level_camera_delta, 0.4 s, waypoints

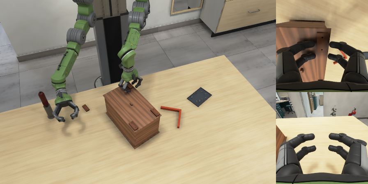R -370 1062 706, 33 27 -90, -94 1 -34, 33, tips 18 -25 131, 18 24 130, -18 25 131, -18 -24 130. L -35 1046 921, 7 100 -4, 79 -4 61, 34, tips 18 25 131, 18 -26 131, -18 -24 130, -18 24 130. Base. Camera 1988, 0 76 65, 100 0 0

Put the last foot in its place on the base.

R515530549537488516501t500500500i500501500m500501500r500500500 L536461521502481504499t500500500i500500501m500500500r500500500 B500500500
